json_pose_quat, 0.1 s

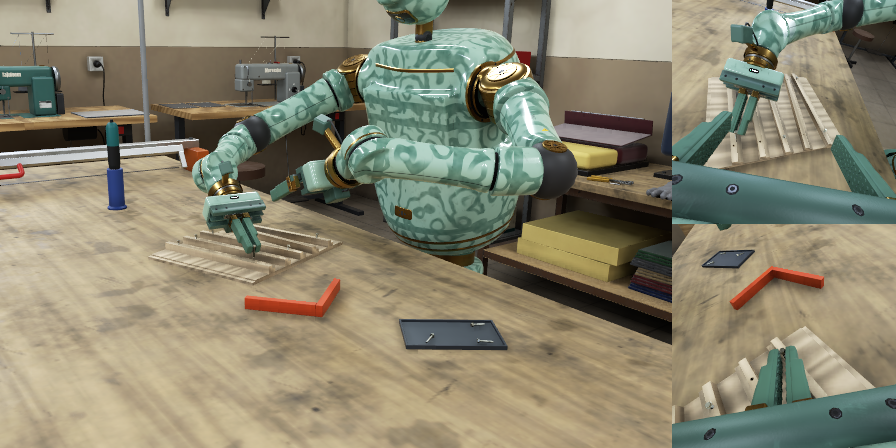R 596 65 50, 7 85 -52, 100 -8 0, 6. L 525 138 162, 0 -89 -45, -100 0 0, 110. Base. Camera 1206 1175 439, -57 -78 -26, -81 58 2
{"right": {"position": [0.596, 0.065, 0.050], "rotation": [0.334, -0.641, -0.589, -0.360], "gripper": 0.006}, "left": {"position": [0.525, 0.138, 0.162], "rotation": [0.371, 0.602, -0.603, 0.370], "gripper": 0.110}, "base": [0.000, 0.000, 0.000]}

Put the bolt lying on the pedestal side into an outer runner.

{"right": {"position": [0.597, 0.075, 0.048], "rotation": [0.334, -0.642, -0.589, -0.361], "gripper": 0.000}}
